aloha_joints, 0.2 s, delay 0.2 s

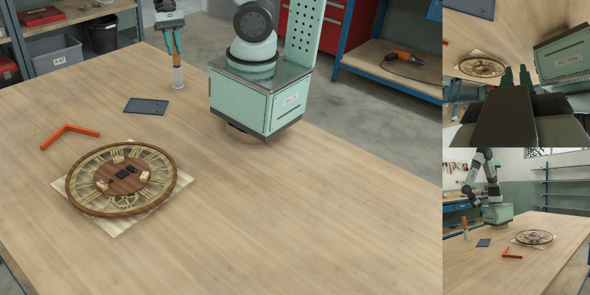R joints 54 28 -30 130 32 61 3, 107 -274 229, 20 49 -85, -92 38 0, 18. Camera 889 698 791, -57 -54 -62, -70 71 2
[0.950, 0.487, -0.521, 2.269, 0.556, 1.056, 0.044, 0.19]

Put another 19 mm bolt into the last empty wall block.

[1.024, 0.542, -0.550, 2.283, 0.730, 1.119, 0.073, 0.19]
